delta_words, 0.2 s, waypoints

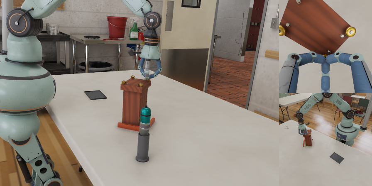R 57 288 1163, -1 100 1, 22 -1 97, 3, tips 0 -10 132, 9 5 132, -7 4 132. Base. Camera 494, 2 29 96, 100 -6 0

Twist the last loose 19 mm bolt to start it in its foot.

R up 2 close 3t500502499i497498498m503499498
